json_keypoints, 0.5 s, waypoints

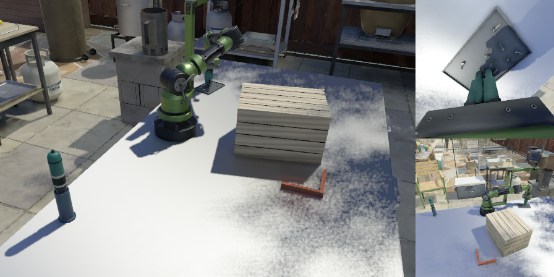R -38 489 23, 0 0 -100, -76 -65 0, 6. Camera 542 -1176 745, -28 81 -51, 94 34 3
{"arm": {"points": [-37.8, 489.7, 143.4, -27.8, 497.9, 23.4, -47.7, 481.0, 23.4]}}

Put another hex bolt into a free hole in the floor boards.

{"arm": {"points": [-21.2, 491.6, 170.6, -13.0, 497.6, 50.6, -29.2, 485.5, 50.6]}}
